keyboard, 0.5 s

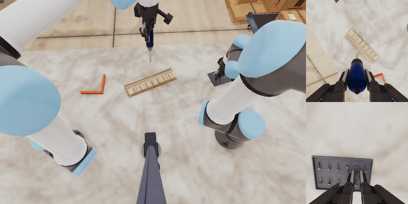R 400 804 529, 0 100 0, -93 0 -37, 10. L -17 511 561, 0 100 0, -37 0 -93, 36. Camera 841, 0 91 41, 100 0 0

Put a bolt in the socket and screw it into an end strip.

R> f5 L> x10
